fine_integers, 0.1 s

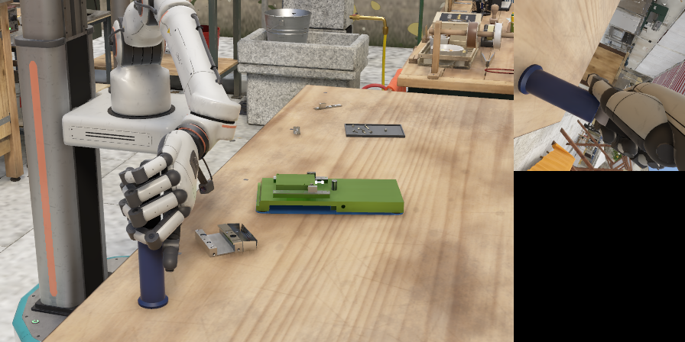R 385 -846 898, -69 -66 -30, 70 -71 -5, 0, tips 92 136 112, 31 74 127, 7 63 109, -17 59 95, -42 71 108. Base. Camera 951 -1918 1415, -27 90 -34, 96 29 0
38539,-84590,89776,20614,8854,-15473,0,9189,13613,11229,3138,7391,12670,733,6350,10922,-1689,5901,9480,-4176,7090,10778,0,0,0

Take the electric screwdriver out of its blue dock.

38479,-84775,92690,20514,8917,-15419,45,9117,13651,11332,3076,7244,12441,732,6288,10590,-1702,5958,9262,-4177,6990,10678,4,5,4
